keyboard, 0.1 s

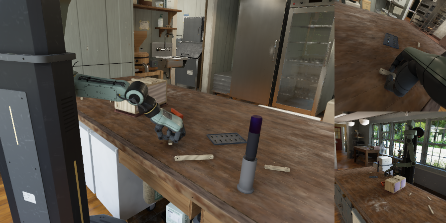R 25 414 839, 2 97 25, 100 0 -7, 2, tips 22 39 128, 24 69 131, 8 53 78, -13 49 70. Base. Camera 425, 1 32 95, 100 -2 0

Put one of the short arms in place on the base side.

> r2 x2
